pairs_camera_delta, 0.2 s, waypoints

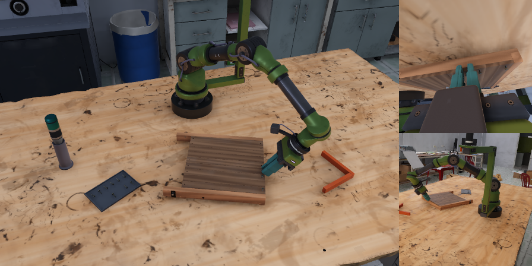R 217 117 1141, -57 60 57, -10 63 -77, 10. Camera 857, 0 -77 -64

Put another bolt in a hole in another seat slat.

position x=+0 y=-3 z=-4 rotation rx=-0.1 ry=+0.1 rz=+0.0 grip=-1
